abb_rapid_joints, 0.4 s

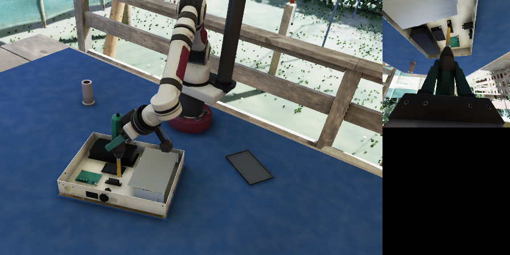R joints -23 42 84 -64 90 102, 434 25 169, 1 -64 -76, 100 2 -1, 34. Camera 969 546 768, -71 -39 -58, -54 84 9
MoveAbsJ [-22.6,41.7,84.0,-64.2,89.8,101.9], vmax, fine, tool0;
g_MoveTo 33.8;

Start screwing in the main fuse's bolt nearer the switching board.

MoveAbsJ [-18.3,40.7,83.3,-64.6,88.0,98.7], vmax, fine, tool0;
g_MoveTo 0.0;
